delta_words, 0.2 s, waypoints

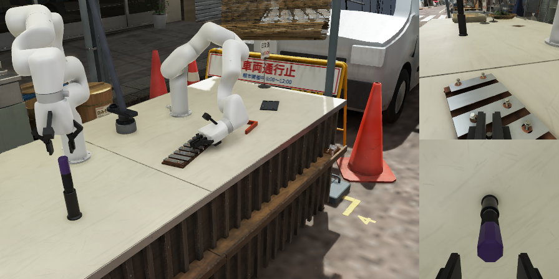R -471 500 1097, 0 100 0, -99 0 -14, 54. L -81 709 1546, -79 21 -58, -59 0 81, 6. Camera 757, -1 41 91, 100 3 0

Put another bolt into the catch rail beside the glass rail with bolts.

R right 0 L right 1 close 6
